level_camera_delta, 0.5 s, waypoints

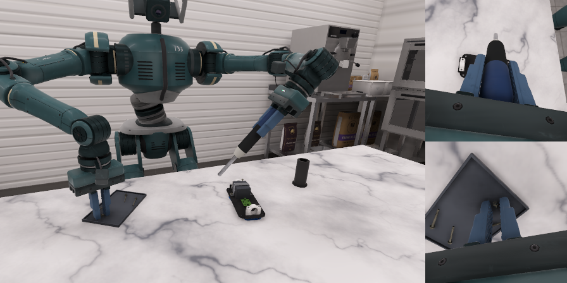R -261 358 513, 0 100 0, -70 0 -72, 12. L 128 155 597, -62 78 -4, -11 -4 99, 31. Base. Camera 373, 1 31 95, 100 -4 0

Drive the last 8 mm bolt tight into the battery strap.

R500496500500500500499 L500499500500500500470 B500500500
